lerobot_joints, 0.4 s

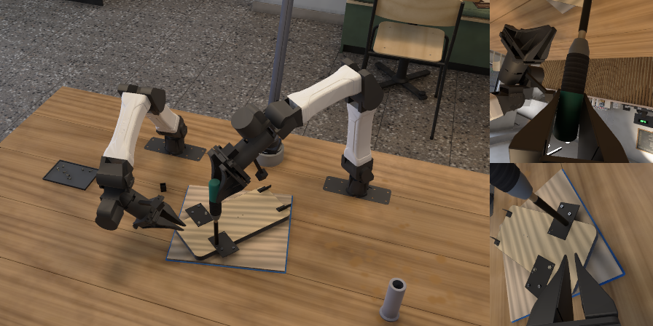R joints 6 38 81 71 43 103, 451 -103 90, -19 72 -67, 94 -6 -33, 10. L joints 40 6 95 22 90 0, 428 -10 209, 64 -54 -54, 65 76 -1, 30. Camera 1355 363 1150, -73 -24 -64, -32 95 1
{"right_j1.pos": 6.1, "right_j2.pos": 38.0, "right_j3.pos": 80.8, "right_j4.pos": 70.9, "right_j5.pos": 42.6, "right_j6.pos": 103.5, "right_grip.pos": 14, "left_j1.pos": 39.9, "left_j2.pos": 6.0, "left_j3.pos": 95.2, "left_j4.pos": 21.7, "left_j5.pos": 89.5, "left_j6.pos": 0.2, "left_grip.pos": 40}

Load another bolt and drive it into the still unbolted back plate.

{"right_j1.pos": 4.5, "right_j2.pos": 37.6, "right_j3.pos": 81.1, "right_j4.pos": 70.8, "right_j5.pos": 44.3, "right_j6.pos": 103.5, "right_grip.pos": 12, "left_j1.pos": 39.9, "left_j2.pos": 6.0, "left_j3.pos": 95.7, "left_j4.pos": 21.2, "left_j5.pos": 89.6, "left_j6.pos": 0.1, "left_grip.pos": 26}
